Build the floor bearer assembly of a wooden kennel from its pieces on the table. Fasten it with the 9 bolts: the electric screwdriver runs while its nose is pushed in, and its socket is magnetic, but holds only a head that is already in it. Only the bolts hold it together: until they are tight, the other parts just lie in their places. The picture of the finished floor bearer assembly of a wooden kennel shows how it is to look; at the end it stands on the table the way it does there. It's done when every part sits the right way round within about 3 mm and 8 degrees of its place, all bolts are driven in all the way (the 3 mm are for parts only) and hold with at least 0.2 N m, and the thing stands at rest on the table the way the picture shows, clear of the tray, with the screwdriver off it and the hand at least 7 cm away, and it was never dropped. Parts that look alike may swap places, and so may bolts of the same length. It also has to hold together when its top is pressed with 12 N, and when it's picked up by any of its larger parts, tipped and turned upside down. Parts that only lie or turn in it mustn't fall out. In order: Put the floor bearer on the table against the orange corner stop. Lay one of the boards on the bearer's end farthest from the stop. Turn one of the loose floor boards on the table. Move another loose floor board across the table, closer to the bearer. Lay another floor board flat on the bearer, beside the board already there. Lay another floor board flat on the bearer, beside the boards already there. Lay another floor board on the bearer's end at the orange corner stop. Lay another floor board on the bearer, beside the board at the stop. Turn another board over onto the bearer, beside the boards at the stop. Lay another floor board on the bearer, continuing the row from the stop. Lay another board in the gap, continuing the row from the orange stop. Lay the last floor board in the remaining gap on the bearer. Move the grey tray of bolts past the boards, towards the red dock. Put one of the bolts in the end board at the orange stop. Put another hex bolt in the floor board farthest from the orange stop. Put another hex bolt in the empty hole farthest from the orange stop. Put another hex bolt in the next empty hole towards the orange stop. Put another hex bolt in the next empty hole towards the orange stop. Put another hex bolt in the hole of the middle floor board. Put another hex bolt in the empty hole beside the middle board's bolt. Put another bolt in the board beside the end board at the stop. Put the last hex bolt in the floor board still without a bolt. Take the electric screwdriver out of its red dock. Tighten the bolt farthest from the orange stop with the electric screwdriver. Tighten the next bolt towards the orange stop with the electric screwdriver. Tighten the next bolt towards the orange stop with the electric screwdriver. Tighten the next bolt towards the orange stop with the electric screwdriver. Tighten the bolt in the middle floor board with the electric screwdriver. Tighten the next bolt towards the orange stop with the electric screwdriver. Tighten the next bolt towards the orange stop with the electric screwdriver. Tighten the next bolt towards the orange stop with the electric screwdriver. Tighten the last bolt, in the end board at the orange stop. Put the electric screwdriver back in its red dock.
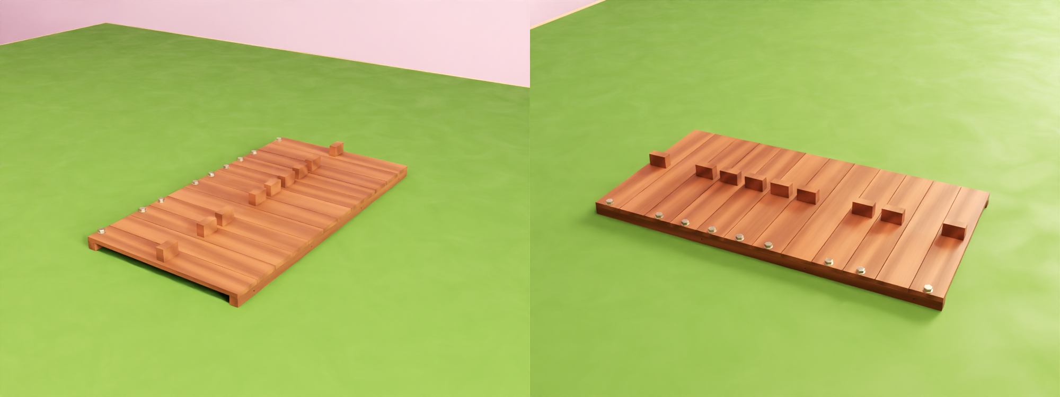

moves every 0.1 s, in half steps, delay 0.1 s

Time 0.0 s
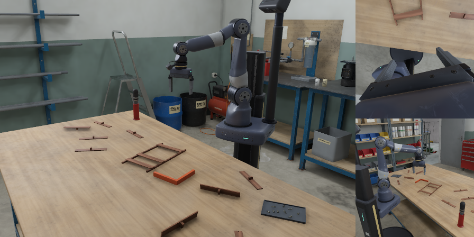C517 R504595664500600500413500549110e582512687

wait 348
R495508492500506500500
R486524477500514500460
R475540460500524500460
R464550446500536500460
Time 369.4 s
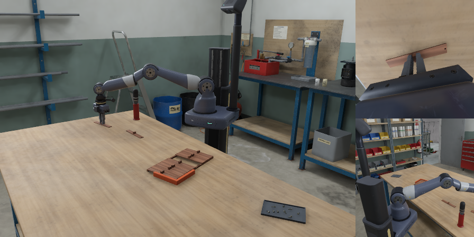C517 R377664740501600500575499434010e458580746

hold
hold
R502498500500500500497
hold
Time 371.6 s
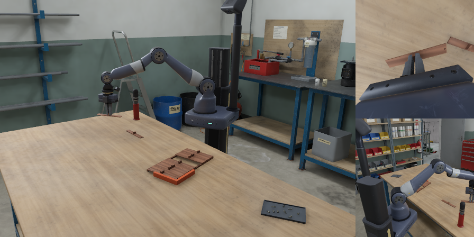C517 R397644718500600501598500479007e474550735

R569500423500454498500
R569498423500454498500
R567496425498454500500
R567496423498452500500
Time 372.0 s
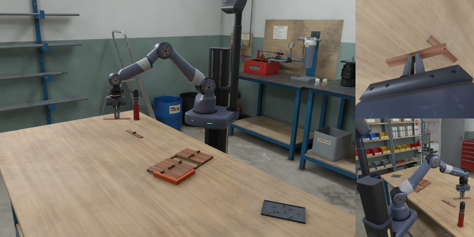C517 R412644702500600501599500513007e482543728

R565496424500450500500
R565498424500450500500
R567498423500450498500
R567500425500450498500
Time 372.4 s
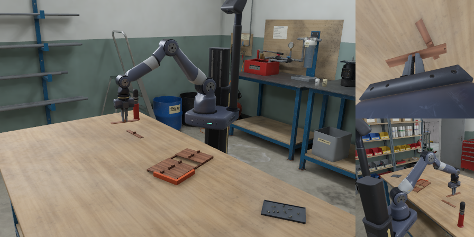C517 R426643685500600501587500549007e490540720

R567500425498450500500
R565502426498450500500
R563502424500450500500
R565500424500450500500
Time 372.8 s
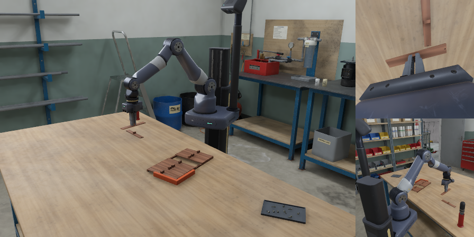C517 R441644668500600500561500579007e497539712

R569498423500450498500
R569496427500450498500
R570498429500450500500
R567498427498452500500
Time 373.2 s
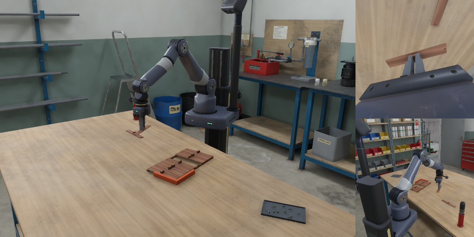C517 R456644651500600501527499596007e504539703

R565500426498452500500
R567502423500452500500
R567504425500454498500
R567502423500452498500
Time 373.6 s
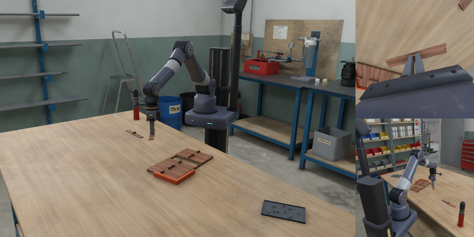C517 R471644634499600501490499599007e510543694

R563500424498454500500
R567496421498456500500
R569492425500458500500
R572494431500460500500
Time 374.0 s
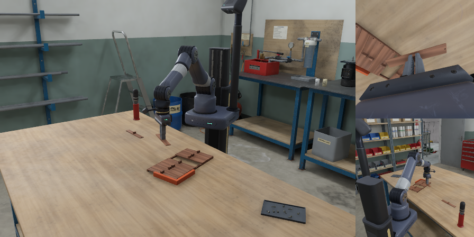C517 R486644616500600500456499590007e517550685

R574496431498460500500
R568506433498462500500
R564518434500464498500
R551536447500468498500
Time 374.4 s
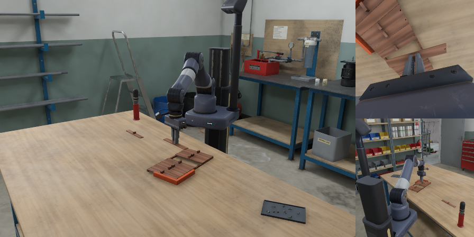C517 R501645601499600500431499573007e524560676

R534552466498474500500
R517550483498484500500
R504542496
R498522500
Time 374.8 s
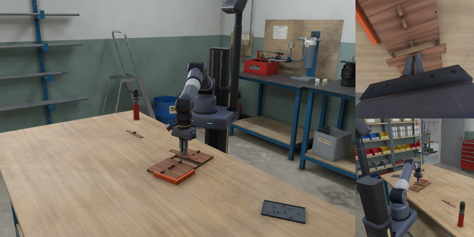C517 R508655594500600500420500561007e526569671

R498506502
hold
hold
hold
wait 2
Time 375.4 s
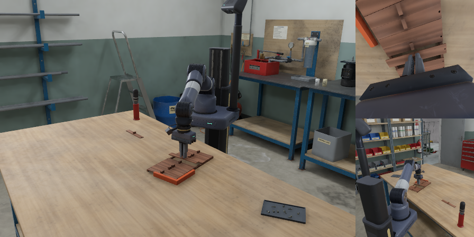C517 R507657594500600500421500561007e526569671

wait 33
R500500502
R500504502
R500508502
R500508502
R500508502
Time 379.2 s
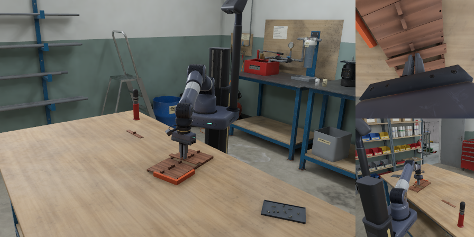C517 R507659594500600500421500561007e526570671

R500508504500500502500
R500506504
R500502502
hold
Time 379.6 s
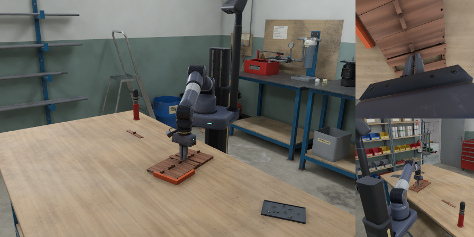C517 R508661594499600500421499561007e526571671

R500500502
hold
R498500502
R498500502
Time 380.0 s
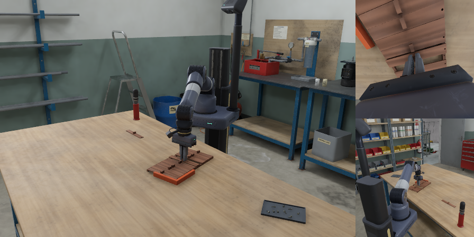C517 R507661594499600500421499561007e526571670

R498502500
hold
R500502500
hold
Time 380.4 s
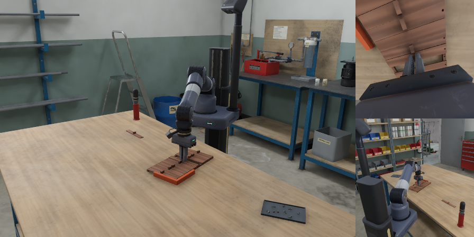C517 R507662593499600500421499561007e526572670

R500500502
R500502502
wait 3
R500504502
hold
R498506502
hold
hold
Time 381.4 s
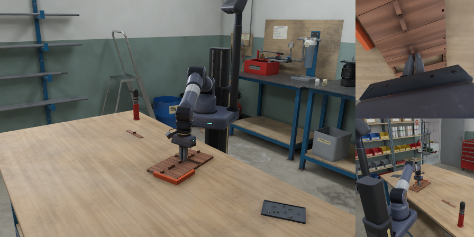C517 R507662594499600500421499561007e526572670

hold
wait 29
R500504502500500500507
hold
hold
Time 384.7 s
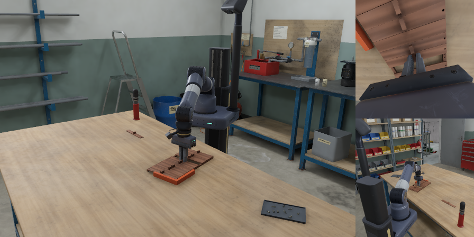C517 R507663594499600500421499561014e526573670

hold
R500500500
R500498502
R500494502
R500486502
R500480502
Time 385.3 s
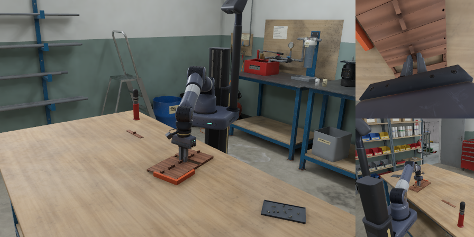C517 R507662594499600500421499561014e526572670

R498478502
R498476502
R498478502
R500482502
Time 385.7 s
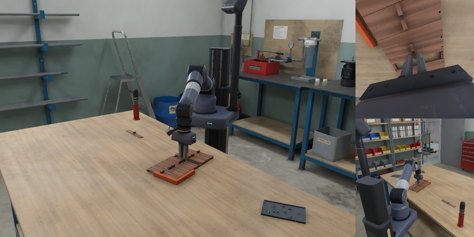C517 R507657594499600500421499561014e526570671

hold
hold
hold
hold
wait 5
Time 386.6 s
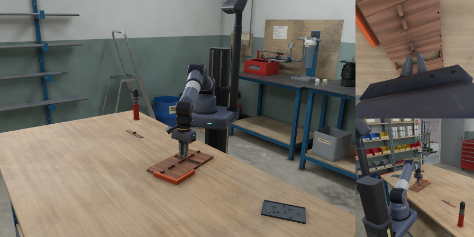C517 R507656594499600500421499561014e526569671

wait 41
R498492504
R495474508
R487458519500502500507
R473460542
R458474563500502500500
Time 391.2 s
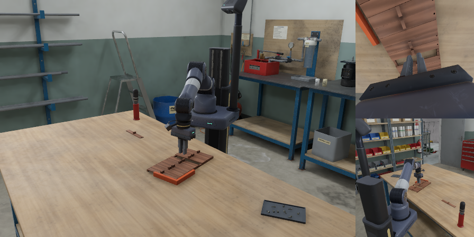C517 R505651596499600500421499561014e525562675

R447484574500504498500
R441490576500506498500
R441494578500506500500
R441498580
